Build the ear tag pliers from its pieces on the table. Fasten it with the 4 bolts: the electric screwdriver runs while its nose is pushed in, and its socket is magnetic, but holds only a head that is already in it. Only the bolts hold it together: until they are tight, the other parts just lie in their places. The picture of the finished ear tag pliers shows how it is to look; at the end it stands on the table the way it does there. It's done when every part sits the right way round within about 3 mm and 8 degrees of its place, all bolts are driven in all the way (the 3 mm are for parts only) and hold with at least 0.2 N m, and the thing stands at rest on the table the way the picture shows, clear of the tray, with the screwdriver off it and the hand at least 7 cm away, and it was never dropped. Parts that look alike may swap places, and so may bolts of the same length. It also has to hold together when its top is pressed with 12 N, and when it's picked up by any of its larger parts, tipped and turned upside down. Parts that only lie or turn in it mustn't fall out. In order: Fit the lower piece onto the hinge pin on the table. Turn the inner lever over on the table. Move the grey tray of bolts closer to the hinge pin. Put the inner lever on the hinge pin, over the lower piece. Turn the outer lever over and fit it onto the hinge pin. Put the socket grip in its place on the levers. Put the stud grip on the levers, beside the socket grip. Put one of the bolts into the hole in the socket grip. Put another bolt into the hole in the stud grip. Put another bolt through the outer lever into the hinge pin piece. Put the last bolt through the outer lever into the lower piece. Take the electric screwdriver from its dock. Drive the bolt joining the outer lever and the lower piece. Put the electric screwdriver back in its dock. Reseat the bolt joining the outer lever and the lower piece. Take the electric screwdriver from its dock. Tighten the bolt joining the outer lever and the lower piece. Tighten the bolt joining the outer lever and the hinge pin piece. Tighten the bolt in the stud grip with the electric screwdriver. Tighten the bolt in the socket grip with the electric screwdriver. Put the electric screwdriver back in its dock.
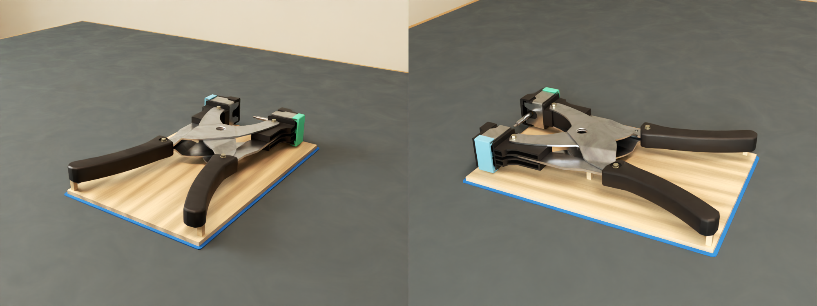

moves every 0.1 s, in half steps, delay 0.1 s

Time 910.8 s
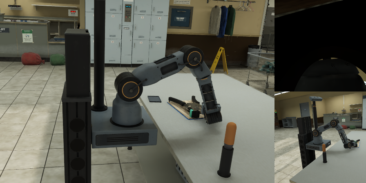C517 R612625615514502599401500514012e567548557

hold
hold
hold
hold
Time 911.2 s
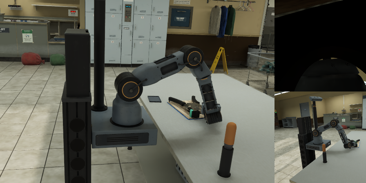C517 R612625615514502599401500514012e567548557

hold
hold
hold
hold
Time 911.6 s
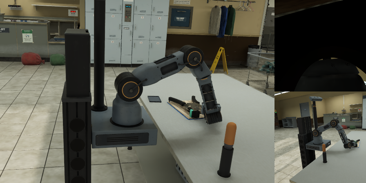C517 R612625615514502599401500514012e567548557

hold
hold
hold
hold
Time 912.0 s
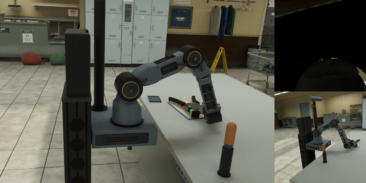C517 R612625615514502599401500514012e567548557

hold
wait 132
R500494500
R500484498500500500540
R499476490498498498540
